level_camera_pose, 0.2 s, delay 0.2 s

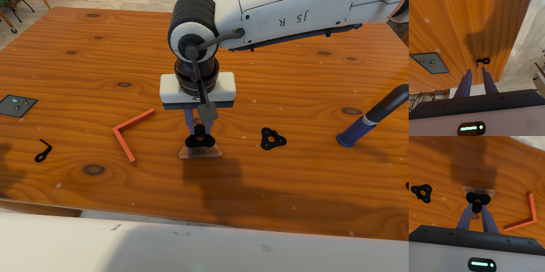R -11 378 269, 0 99 12, -100 1 -4, 28. L -627 387 257, -61 79 7, -11 0 -99, 30. Base. Head 4 57. Camera 452, 0 84 55, 100 0 0
R497594317500599512400501496028 L343597314439579507489500401030 B500500500 E500500

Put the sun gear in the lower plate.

R497597317500599512400501496000
